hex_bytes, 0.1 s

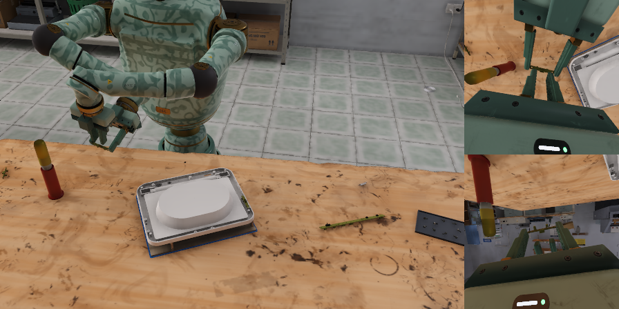R -380 741 1037, -40 40 -82, 92 15 -37, 56. L -382 709 1021, -8 97 25, 92 17 -35, 20. Base. Camera 937, 0 60 80, 100 0 0

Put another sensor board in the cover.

8038097FF8008008008637F87FE807800800800D0E800800800
